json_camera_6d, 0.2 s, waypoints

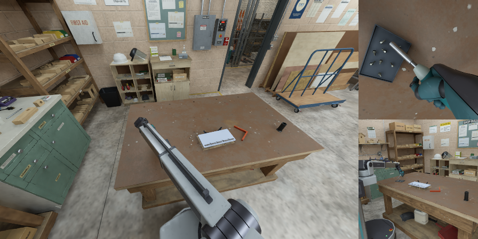R -180 112 1069, 82 7 57, -52 54 67, 0, tips 36 65 102, 19 31 73, 5 28 74, -8 26 68, -20 27 69. Base. Camera 872, 0 -74 -67
{"arm": {"position": [-0.180, 0.112, 1.069], "rotation": [0.259, 0.842, -0.474, -0.516, 0.535, 0.669], "gripper": 0.000, "thumb": [0.036, 0.065, 0.102], "index": [0.019, 0.031, 0.073], "middle": [0.005, 0.028, 0.074], "ring": [-0.008, 0.026, 0.068], "little": [-0.020, 0.027, 0.069]}, "base": [0.000, 0.000, 0.000]}

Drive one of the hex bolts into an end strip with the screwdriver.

{"arm": {"position": [-0.162, 0.101, 1.082], "rotation": [0.288, 0.841, -0.458, -0.469, 0.541, 0.698], "gripper": 0.000, "thumb": [0.034, 0.069, 0.100], "index": [0.020, 0.030, 0.060], "middle": [0.005, 0.029, 0.073], "ring": [-0.008, 0.027, 0.058], "little": [-0.018, 0.027, 0.051]}, "base": [0.000, 0.000, 0.000]}
